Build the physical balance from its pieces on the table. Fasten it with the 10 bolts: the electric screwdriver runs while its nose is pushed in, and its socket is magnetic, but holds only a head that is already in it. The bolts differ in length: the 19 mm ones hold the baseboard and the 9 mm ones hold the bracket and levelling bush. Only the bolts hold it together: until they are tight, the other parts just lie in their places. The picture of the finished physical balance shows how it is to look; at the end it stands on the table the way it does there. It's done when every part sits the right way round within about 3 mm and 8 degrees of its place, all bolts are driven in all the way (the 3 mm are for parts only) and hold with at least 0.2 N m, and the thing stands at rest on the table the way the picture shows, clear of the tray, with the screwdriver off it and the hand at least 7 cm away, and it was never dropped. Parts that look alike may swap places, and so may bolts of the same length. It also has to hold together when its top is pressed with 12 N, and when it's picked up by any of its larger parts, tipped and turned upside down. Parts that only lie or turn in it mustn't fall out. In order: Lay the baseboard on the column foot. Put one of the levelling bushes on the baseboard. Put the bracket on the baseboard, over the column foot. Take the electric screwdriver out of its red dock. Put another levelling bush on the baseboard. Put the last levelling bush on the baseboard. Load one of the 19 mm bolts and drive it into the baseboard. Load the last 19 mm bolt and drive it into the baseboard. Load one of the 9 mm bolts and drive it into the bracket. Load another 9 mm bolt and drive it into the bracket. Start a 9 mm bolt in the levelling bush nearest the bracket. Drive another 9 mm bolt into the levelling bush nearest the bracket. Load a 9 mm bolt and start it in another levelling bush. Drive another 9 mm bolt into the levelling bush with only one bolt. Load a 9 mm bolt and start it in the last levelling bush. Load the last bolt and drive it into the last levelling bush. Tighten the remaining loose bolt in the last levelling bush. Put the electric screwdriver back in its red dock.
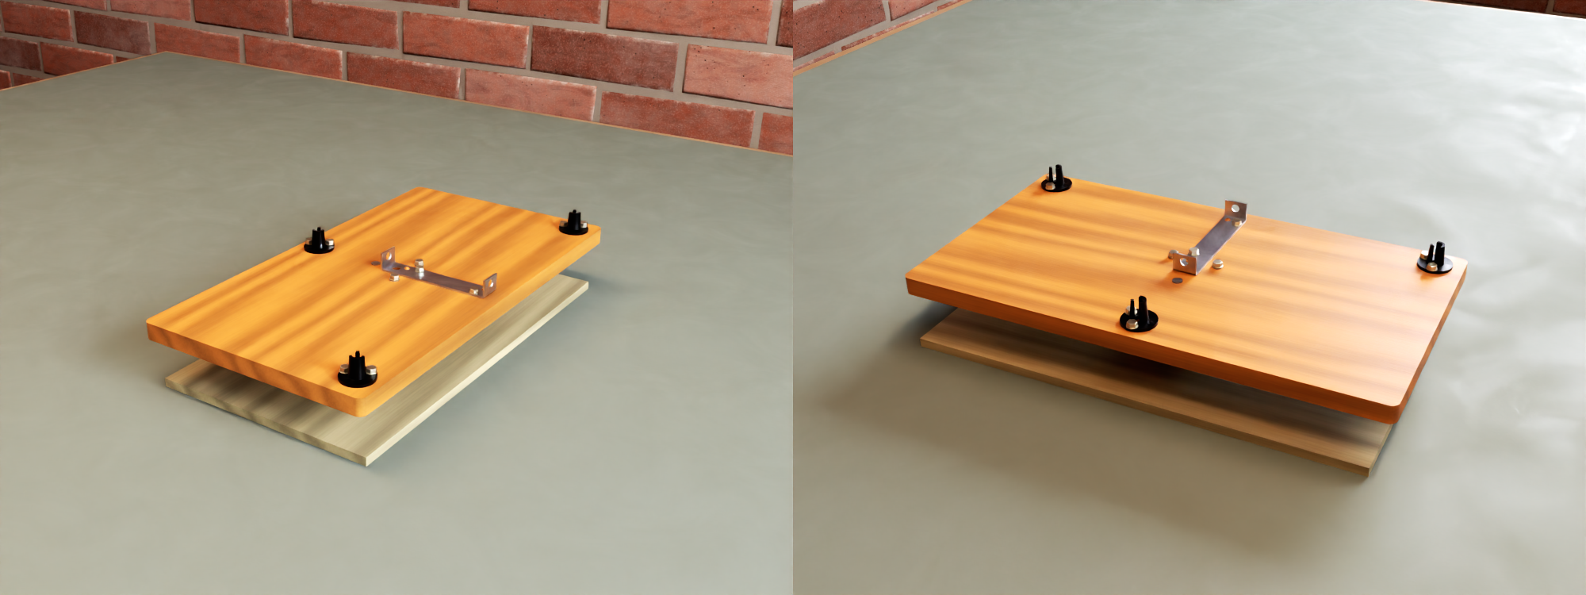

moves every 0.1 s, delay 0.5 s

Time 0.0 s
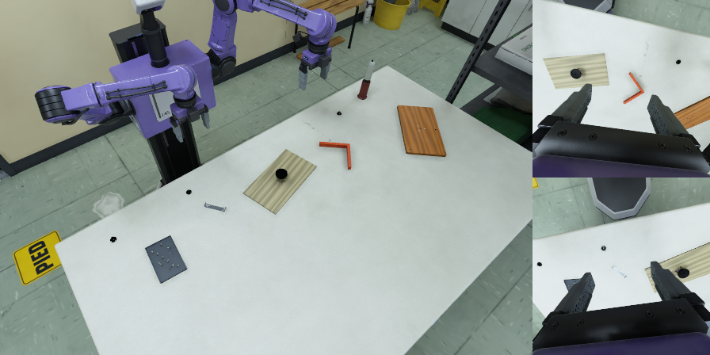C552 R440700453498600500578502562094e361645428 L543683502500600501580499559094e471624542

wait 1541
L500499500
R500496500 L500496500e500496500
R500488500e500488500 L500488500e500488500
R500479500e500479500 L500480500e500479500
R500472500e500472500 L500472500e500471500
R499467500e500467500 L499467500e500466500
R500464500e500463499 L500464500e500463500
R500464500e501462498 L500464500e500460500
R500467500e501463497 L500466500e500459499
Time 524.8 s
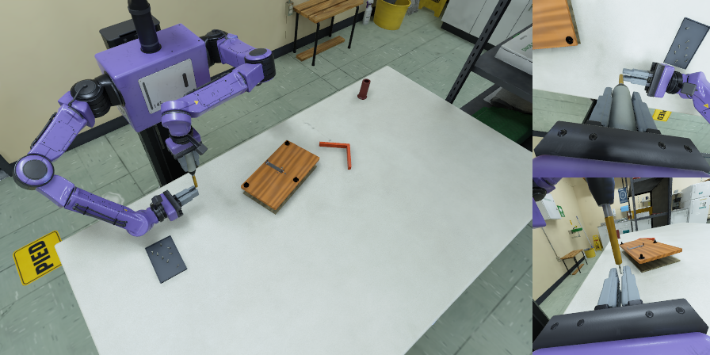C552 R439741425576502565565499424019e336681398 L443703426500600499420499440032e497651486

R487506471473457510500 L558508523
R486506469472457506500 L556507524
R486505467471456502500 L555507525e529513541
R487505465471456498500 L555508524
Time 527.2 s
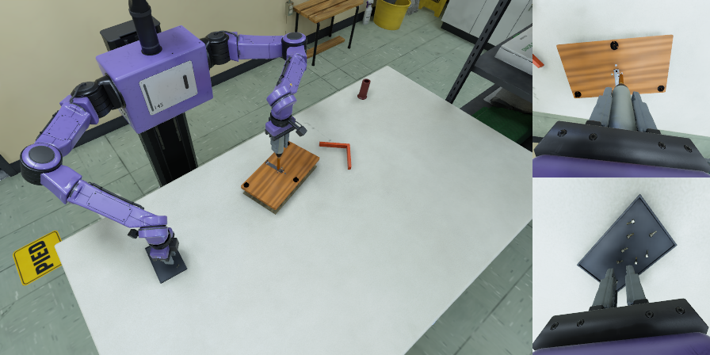C552 R423762366499600498502502600019e351667393 L516717456500600499420499440032e529668537

hold
hold
hold
hold
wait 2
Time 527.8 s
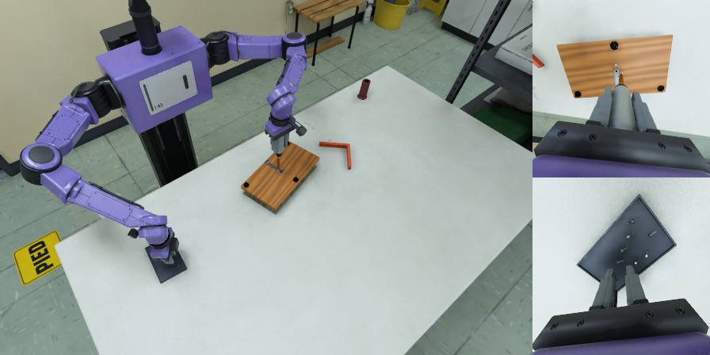C552 R423762366499600498502502600019e351667393 L516717456500600499420499440032e529668537

hold
hold
hold
hold
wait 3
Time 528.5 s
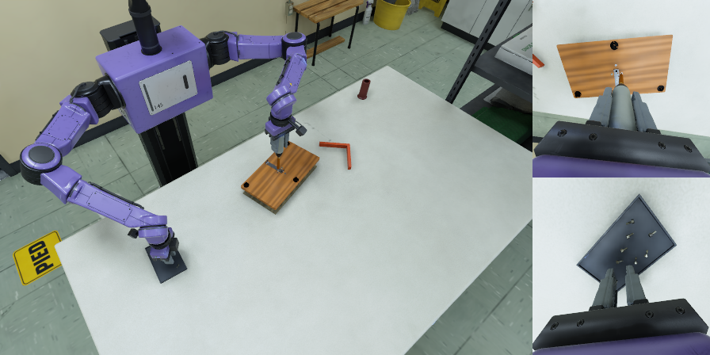C552 R423762366499600498502502600019e351667393 L516717456500600499420499440032e529668537

hold
hold
hold
hold
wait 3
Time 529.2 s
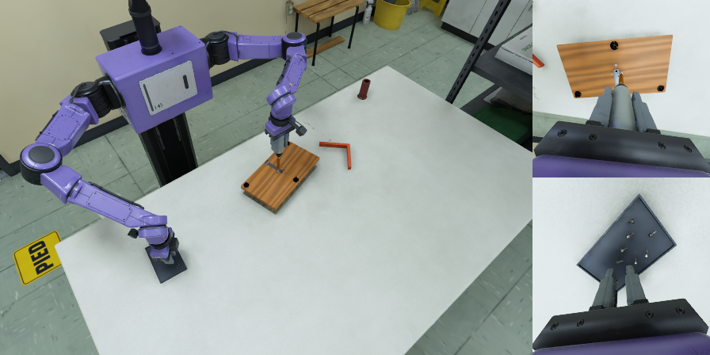C552 R423762366499600498502502600019e351667393 L516717456500600499420499440032e529668537

hold
hold
hold
hold
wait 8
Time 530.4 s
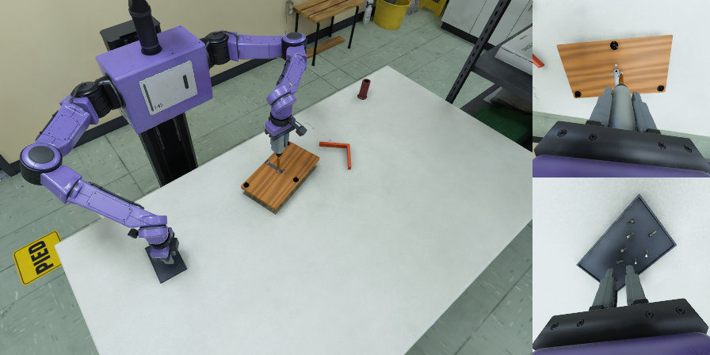C552 R423762366499600498502502600019e351667393 L516717456500600499420499440032e529668537

hold
hold
hold
hold
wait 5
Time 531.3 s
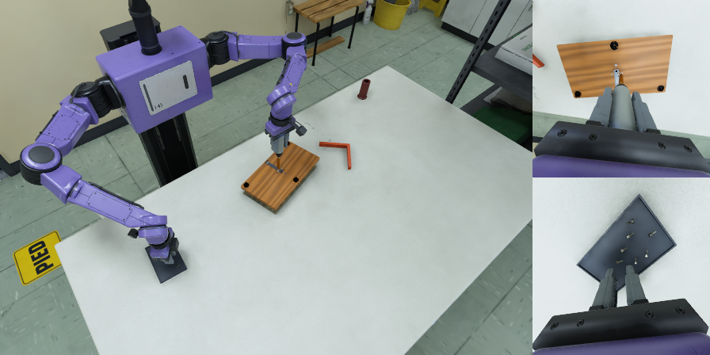C552 R423762366499600498502502600019e351667393 L516717456500600499420499440032e529668537

hold
hold
hold
hold
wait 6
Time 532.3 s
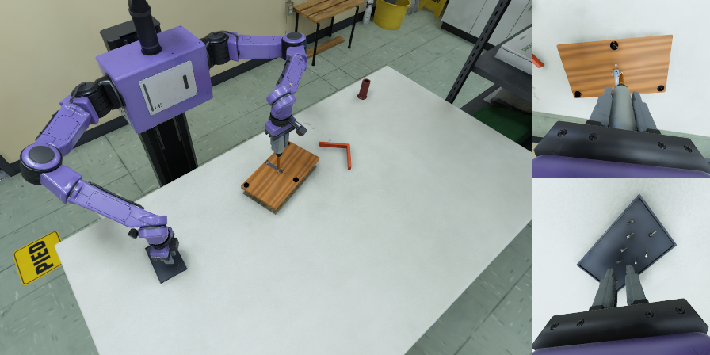C552 R423762366499600498502502600019e351667393 L516717456500600499420499440032e529668537

hold
hold
hold
hold
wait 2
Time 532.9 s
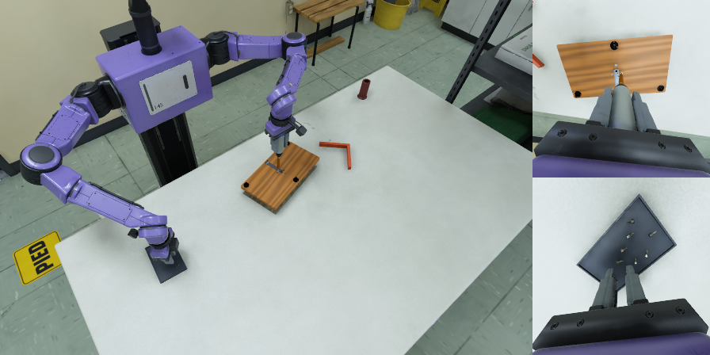C552 R423762366499600498502502600019e351667393 L516717456500600499420499440032e529668537

hold
hold
hold
hold
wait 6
